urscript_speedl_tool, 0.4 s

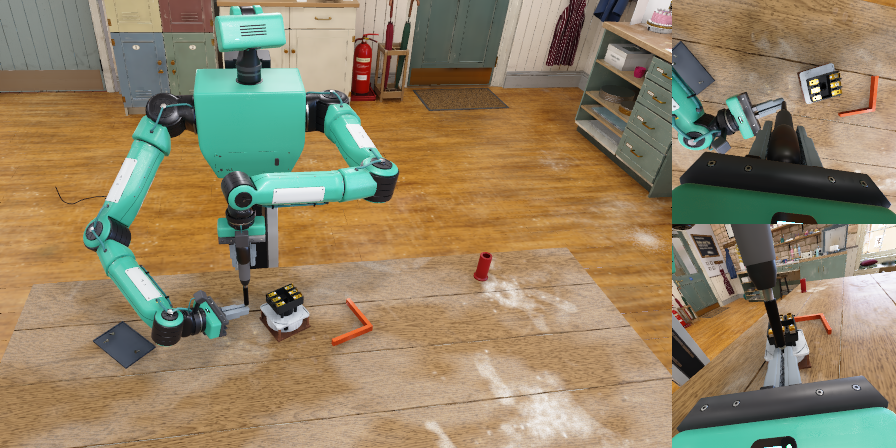R -195 1039 1038, 79 24 56, 58 1 -81, 3. L -187 876 1047, 0 100 0, 99 0 16, 34. Base. Camera 1166, 3 58 81, 100 -5 0

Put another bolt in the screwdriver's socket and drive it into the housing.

speedl(in_tool([0.007, -0.003, 0.001, 0.00, 0.02, 0.00]), a=5) # right
rq_move(255) # right
speedl(in_tool([0.000, 0.000, 0.000, 0.00, 0.00, 0.00]), a=5) # left
rq_move(197) # left
set_base([0.000, 0.000, 0.000])
